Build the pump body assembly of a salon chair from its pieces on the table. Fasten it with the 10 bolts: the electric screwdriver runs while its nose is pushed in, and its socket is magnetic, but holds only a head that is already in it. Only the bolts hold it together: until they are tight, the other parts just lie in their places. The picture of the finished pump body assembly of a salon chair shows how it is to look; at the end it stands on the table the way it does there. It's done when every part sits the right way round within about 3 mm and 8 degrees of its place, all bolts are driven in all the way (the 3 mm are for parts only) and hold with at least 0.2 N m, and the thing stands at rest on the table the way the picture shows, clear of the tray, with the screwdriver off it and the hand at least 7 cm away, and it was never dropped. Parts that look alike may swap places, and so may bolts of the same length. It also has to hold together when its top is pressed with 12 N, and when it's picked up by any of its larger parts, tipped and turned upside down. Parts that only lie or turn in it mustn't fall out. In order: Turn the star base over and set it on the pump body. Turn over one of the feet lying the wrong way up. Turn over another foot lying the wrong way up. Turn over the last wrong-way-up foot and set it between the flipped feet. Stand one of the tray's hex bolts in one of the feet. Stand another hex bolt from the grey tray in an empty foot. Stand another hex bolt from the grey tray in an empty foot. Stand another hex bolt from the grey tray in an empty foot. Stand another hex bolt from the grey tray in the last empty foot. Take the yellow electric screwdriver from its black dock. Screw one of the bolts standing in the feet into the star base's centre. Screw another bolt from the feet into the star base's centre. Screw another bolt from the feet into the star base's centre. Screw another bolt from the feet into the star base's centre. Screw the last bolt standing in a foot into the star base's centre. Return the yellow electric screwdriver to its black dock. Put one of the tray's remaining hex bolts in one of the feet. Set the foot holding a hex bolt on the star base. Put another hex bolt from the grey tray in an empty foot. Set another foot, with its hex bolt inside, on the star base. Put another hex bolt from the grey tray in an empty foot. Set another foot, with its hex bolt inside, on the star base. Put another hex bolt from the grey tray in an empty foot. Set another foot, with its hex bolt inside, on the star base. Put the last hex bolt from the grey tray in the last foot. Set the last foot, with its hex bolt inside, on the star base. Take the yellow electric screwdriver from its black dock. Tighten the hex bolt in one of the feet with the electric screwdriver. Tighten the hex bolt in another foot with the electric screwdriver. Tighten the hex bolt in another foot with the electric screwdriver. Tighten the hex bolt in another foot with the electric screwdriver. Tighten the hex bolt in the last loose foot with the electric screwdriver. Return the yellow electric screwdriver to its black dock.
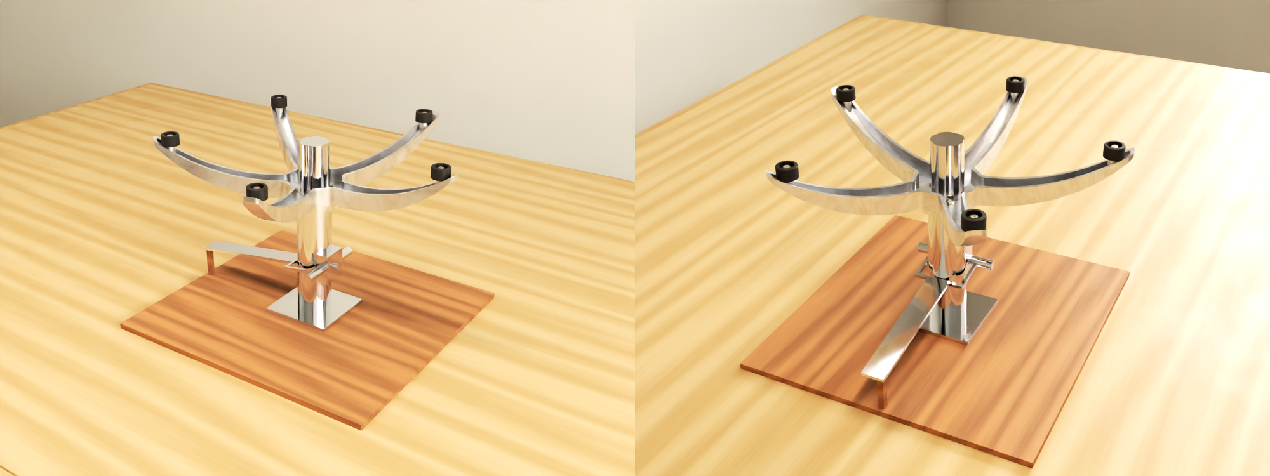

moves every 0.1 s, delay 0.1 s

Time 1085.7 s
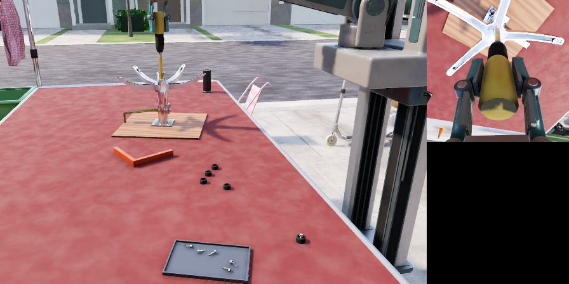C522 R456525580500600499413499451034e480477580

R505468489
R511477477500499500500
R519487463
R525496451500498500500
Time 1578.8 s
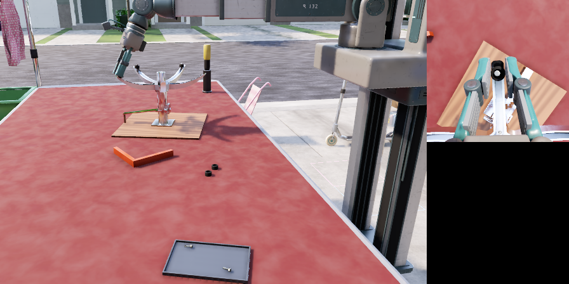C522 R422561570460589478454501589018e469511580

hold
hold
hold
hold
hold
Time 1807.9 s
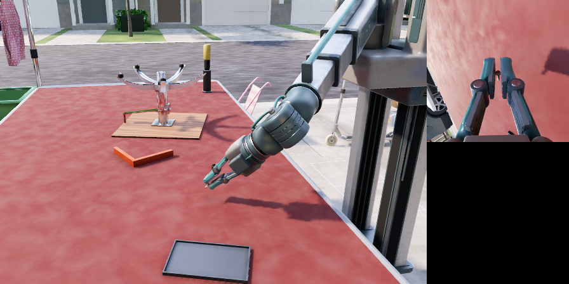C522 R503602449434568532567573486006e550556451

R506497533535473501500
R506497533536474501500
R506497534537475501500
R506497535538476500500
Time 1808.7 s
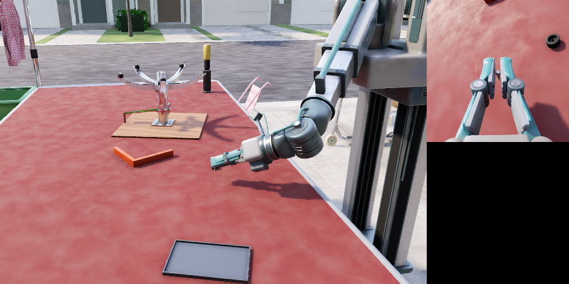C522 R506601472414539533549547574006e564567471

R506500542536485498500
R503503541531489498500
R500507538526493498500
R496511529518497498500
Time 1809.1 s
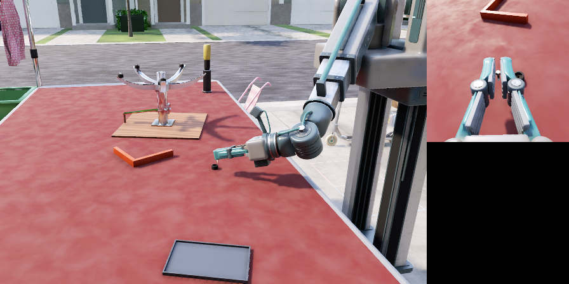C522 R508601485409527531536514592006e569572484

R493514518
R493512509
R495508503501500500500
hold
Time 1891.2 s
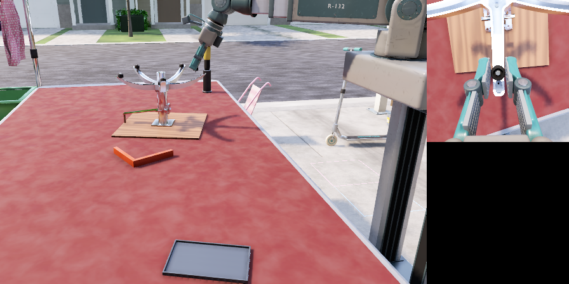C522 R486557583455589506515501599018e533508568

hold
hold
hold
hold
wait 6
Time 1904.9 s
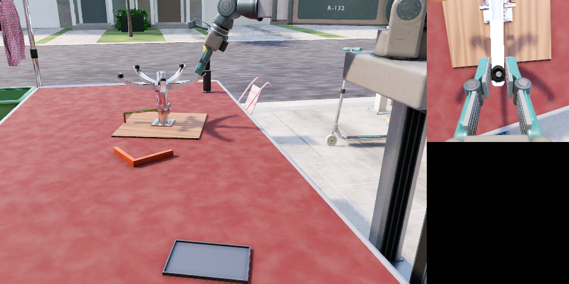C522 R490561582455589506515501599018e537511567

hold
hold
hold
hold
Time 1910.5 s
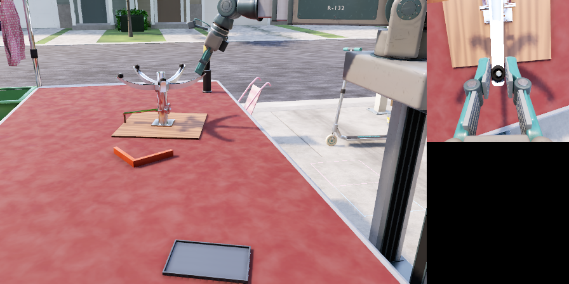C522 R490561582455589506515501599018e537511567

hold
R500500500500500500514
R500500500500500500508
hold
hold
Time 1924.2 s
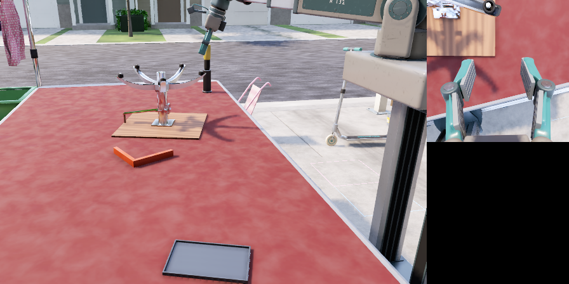C522 R492550623465594504504497600056e531500603

R504499567501493492500
R503499566501493491500
R503499566501493491500
R502499567501493491500
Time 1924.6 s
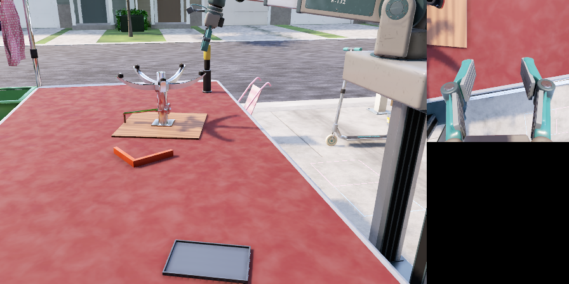C522 R492549645473596502496496600056e525498623

R501499567500493491500
R501499567500493491500
R500499567500493491500
R501499568500493492500
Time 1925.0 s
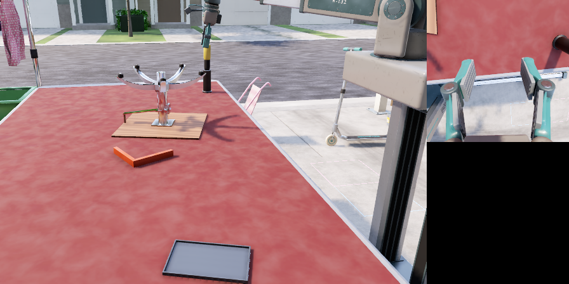C522 R492549669484599501487497599056e517496649

R502500567500494492500
R503501567500495492500
R502501565500495493500
R502501563500496494500
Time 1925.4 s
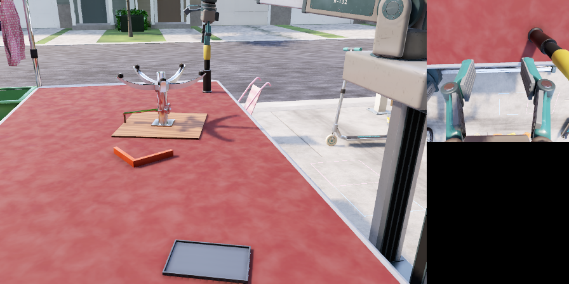C522 R492549690493600500480499598056e512496670

R502502560500496495500
R502502554500497495500
R501502548500497496500
R501503539
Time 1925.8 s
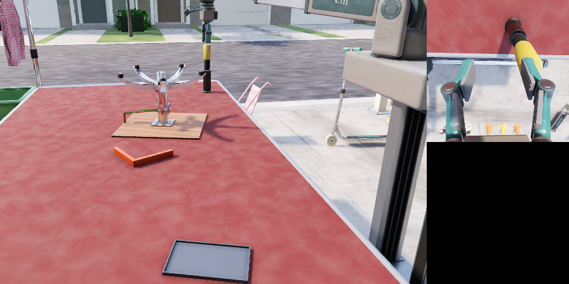C522 R492550706497600499477500597056e509496684

R501506529
R501507518
hold
R500503504
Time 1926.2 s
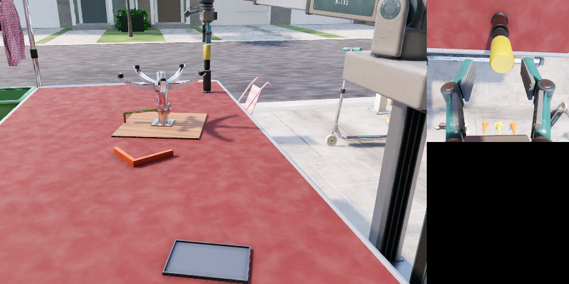C522 R492551715499600499475500597056e507497695

hold
hold
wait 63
R501503501
R503508501499499501500
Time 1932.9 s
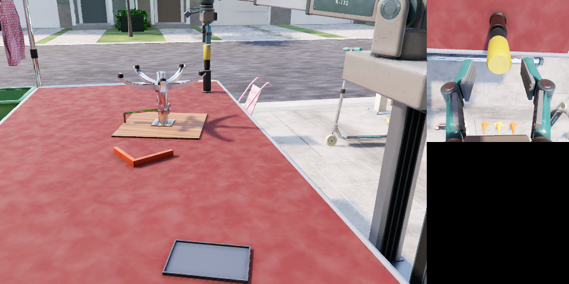C522 R492552716499600500475500597056e507498696

R502514501
R501520500
R499524500
R499528499
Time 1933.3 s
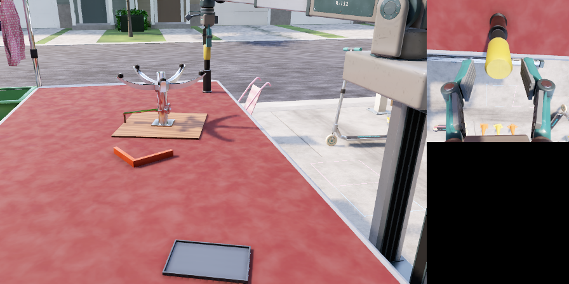C522 R493556716498600499474501597056e508501696

R499528500
R500526499
R500521500
R500517500
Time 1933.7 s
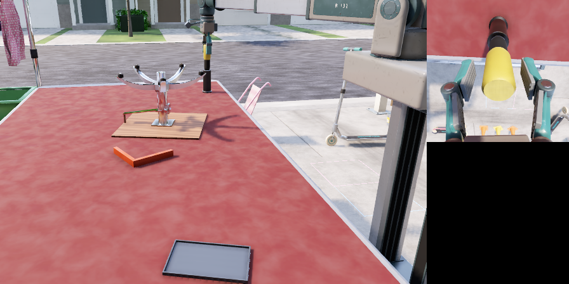C522 R493565716498600499474501597056e508509696

R500513500
R500508500
hold
hold
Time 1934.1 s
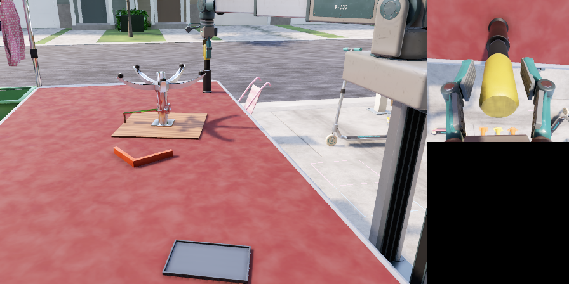C522 R493569716498600499474501597056e508513696

R500501500500500500464
hold
hold
hold
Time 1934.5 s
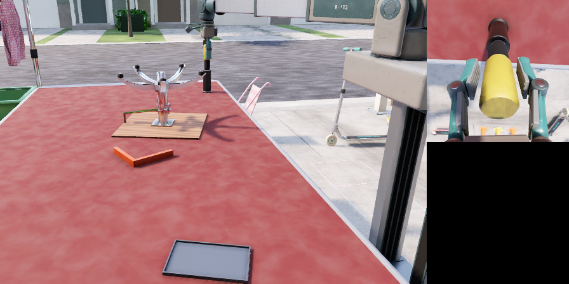C522 R493569716498600499474501597034e508513696

hold
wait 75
R500498499
R501495499
R500488499
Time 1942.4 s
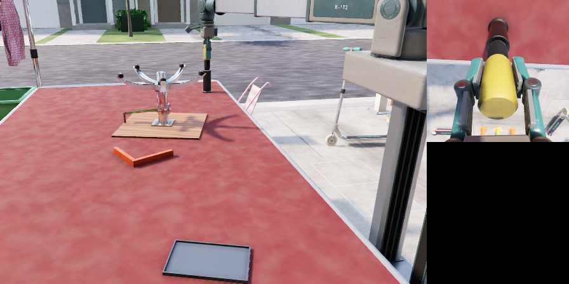C522 R493569716498600499474501597034e508513696

R500480499
R499470500
R499462500
R499455500
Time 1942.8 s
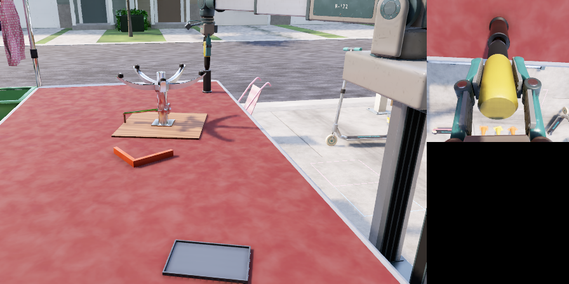C522 R493563716498600499474501597034e508507696

R500450499
R499453495
R497461489500498500500
R494469477500494500500
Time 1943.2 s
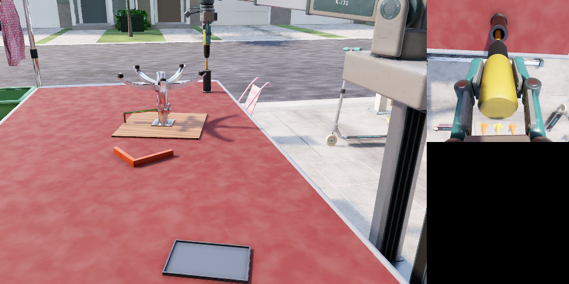C522 R492550715498600499474501597034e508496696

R491474464500489500500
R488474450498483501500
R487475441497477501500
R486474442500473500500
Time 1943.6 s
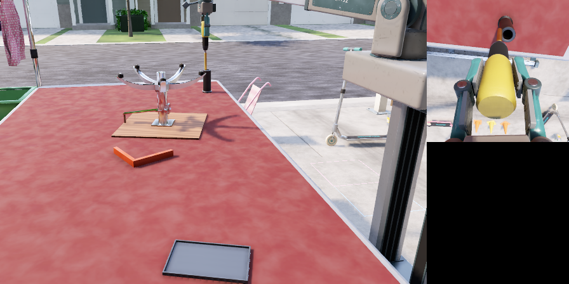C522 R490541706498600499465500594034e506488687

R486475440500470500500
R485476439501468500500
R485477440501466500500
R485478440501465500500
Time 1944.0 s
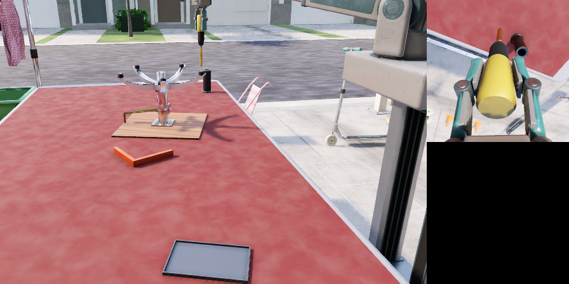C522 R486533687499600499438500579034e503481669

R486478441500464500500
R486478441500464500500
R486477441500464500500
R486477441500465500500
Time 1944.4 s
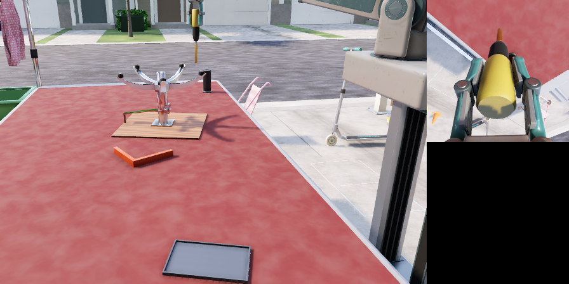C522 R481526668499600499413499549034e500475651

R485477440500465500500
R485476440500466500500
R485477440501468499500
R484479440501471500500
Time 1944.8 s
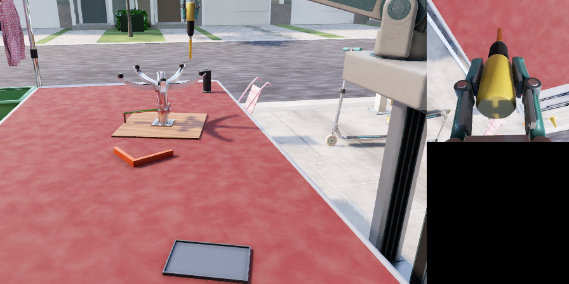C522 R477519649499600500401499512034e497469634

R484480441500474500500
R486482445500479500500
R487485451500483500500
R490490460500488500500
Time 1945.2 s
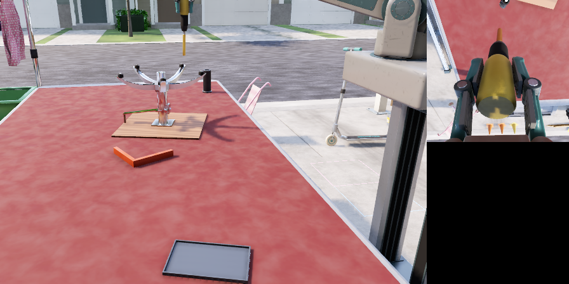C522 R472512628500600500402500480034e492463613

R493496470500492500500
R497500482
R499501491
hold
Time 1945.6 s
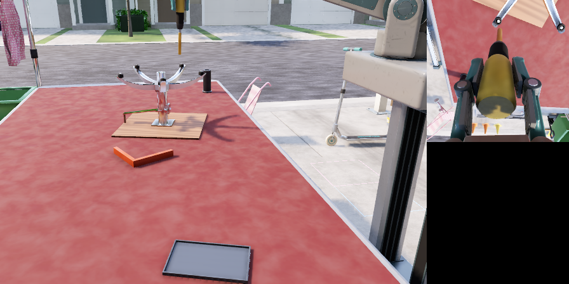C522 R470511619500600501404500471034e491462606

R500500499
hold
hold
hold
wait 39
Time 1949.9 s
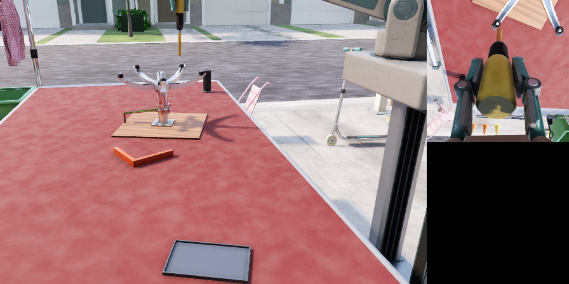C522 R470511618500600501404500471034e491463606

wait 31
R503502498
R506507497
R507512497
R505515498
R502514500
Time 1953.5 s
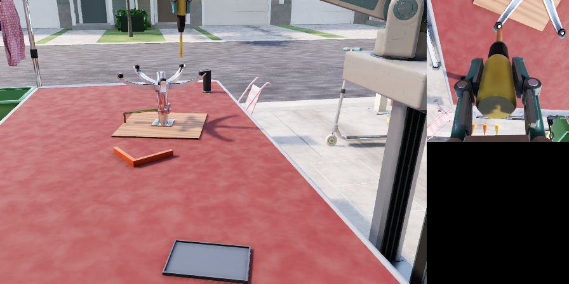C522 R472515617500600500404500471034e493466605

R500511500
R500508500
R500505500
R500503500
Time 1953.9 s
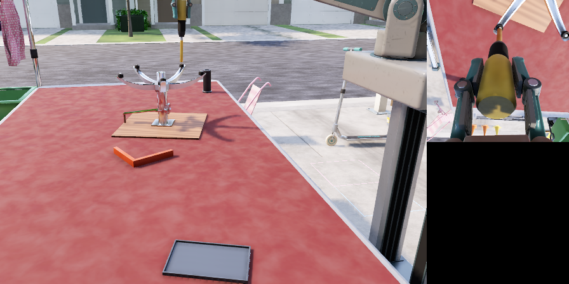C522 R472518618500600501404500471034e493469605

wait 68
R500499499
hold
hold
R500499499
hold
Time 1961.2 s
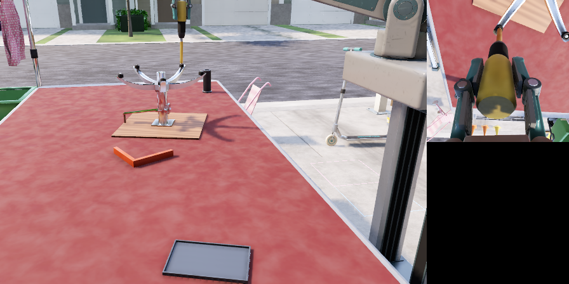C522 R472518617500600501404500471034e493469605

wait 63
R500500500
R500502500
hold
R500502500500499500500
R500502500500493500500
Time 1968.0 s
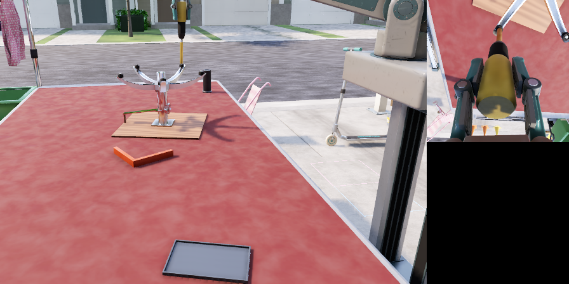C522 R471519617500600500404500471034e493470605

R501501500501484500500
R500500501501476499500
R501499502501472499500
R501500503501470499500
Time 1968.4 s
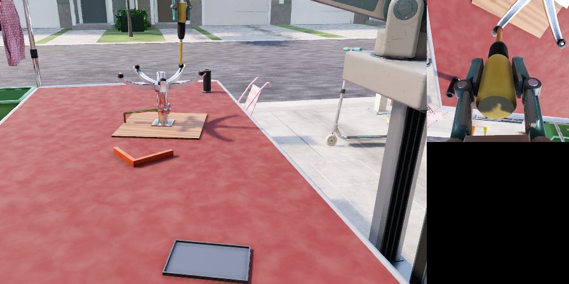C522 R472519617499600500409499458034e493470605

R500500502501470499500
R502500503501470500500
R500500503501471499500
R502500503501471500500
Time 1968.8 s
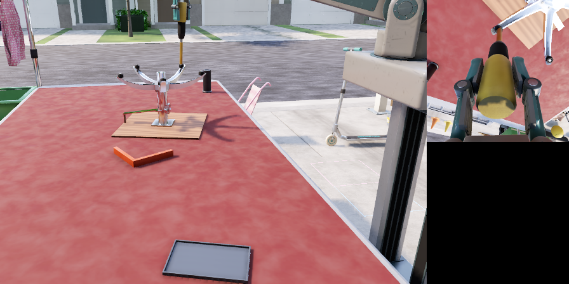C522 R472519618500600500427500431034e493470605

R500500503501470499500
R500500503501470499500
R500500503501470499500
R500500502501471499500
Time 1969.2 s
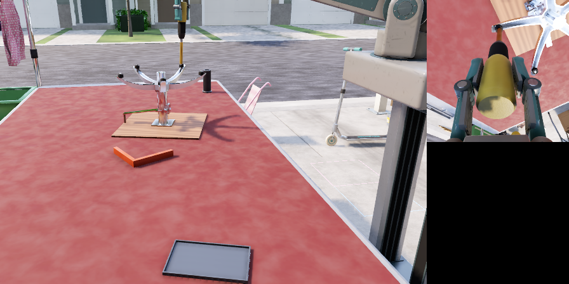C522 R472519618499600500454500411034e493470606

R501500502501471500500
R501500502501478500500
hold
hold
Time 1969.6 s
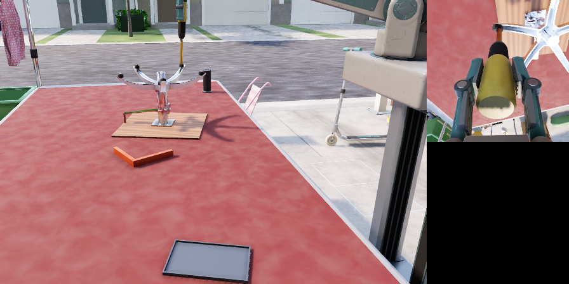C522 R472519619499600501485500401034e494470607

R499501499501498499500
R499501499
R499500499
hold
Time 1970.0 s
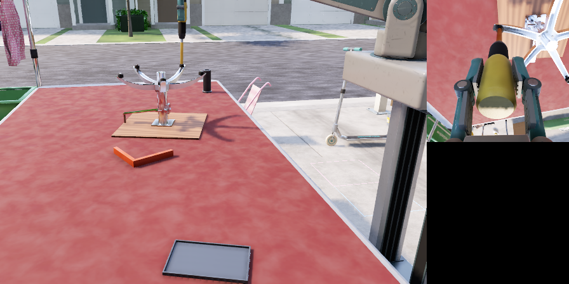C522 R472519619500600501488501401034e493470606

hold
hold
hold
R500499500500500501500
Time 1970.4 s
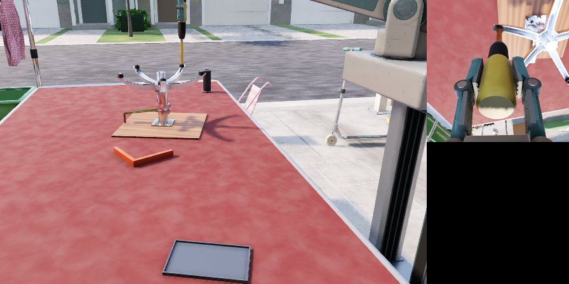C522 R472519619500600501488501401034e493470606

hold
hold
hold
hold
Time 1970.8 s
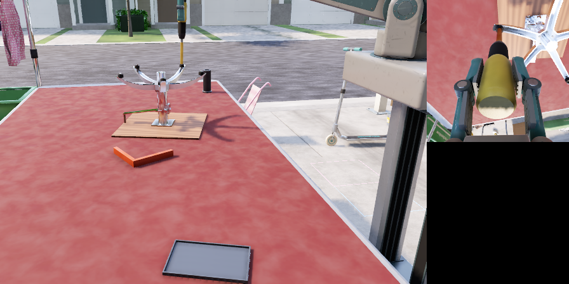C522 R472519619500600501488501401034e493470606

hold
hold
hold
hold
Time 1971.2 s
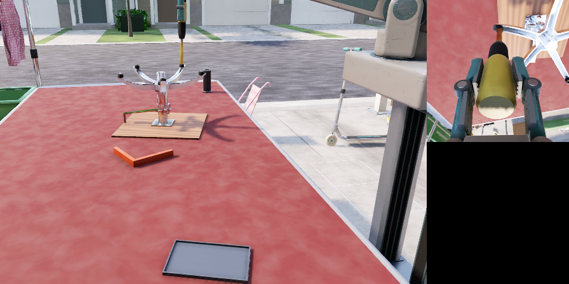C522 R472519619500600501488501401034e493470606

hold
hold
hold
hold
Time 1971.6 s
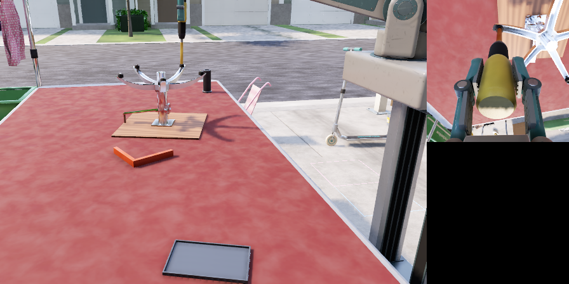C522 R472519619500600501488501401034e493470606

hold
hold
hold
hold
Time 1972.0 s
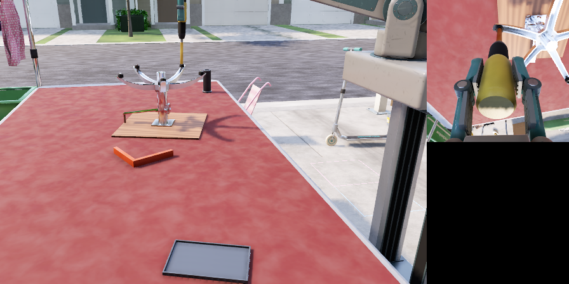C522 R472519619500600501488501401034e493470606

hold
hold
hold
hold
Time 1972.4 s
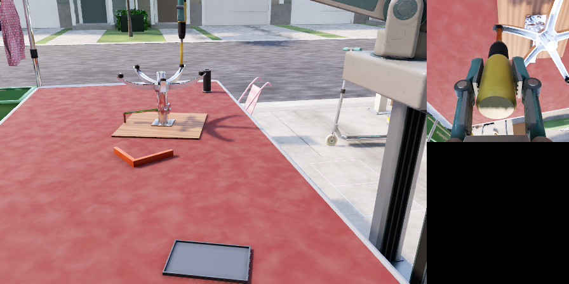C522 R472519619500600501488501401034e493470606

hold
hold
hold
hold
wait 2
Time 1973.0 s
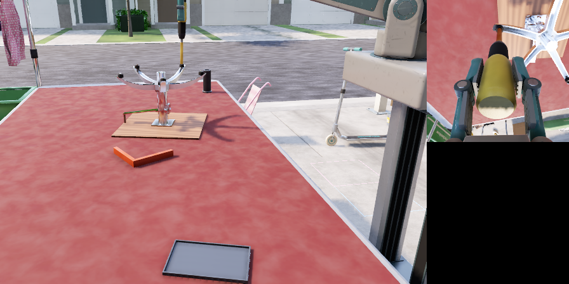C522 R472519619500600501488501401034e493470606

hold
hold
hold
hold
